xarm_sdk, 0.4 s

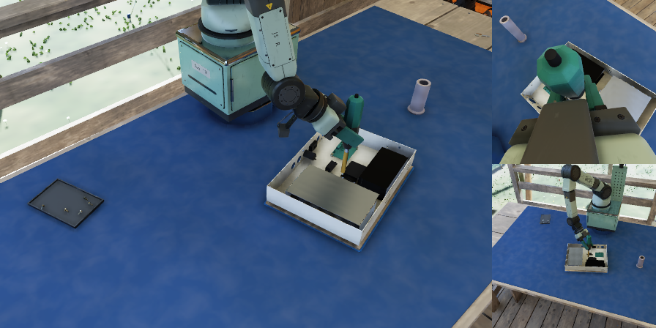R 405 -23 147, 37 65 -66, 87 -50 0, 38. Camera 876 -760 830, -55 49 -68, 67 74 0
arm.set_servo_cartesian([405.0, -22.5, 147.3, 179.8, -48.3, 60.2])
arm.set_gripper_position(347)

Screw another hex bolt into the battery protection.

arm.set_servo_cartesian([404.8, -21.2, 142.9, 179.8, -48.4, 60.2])
arm.set_gripper_position(256)
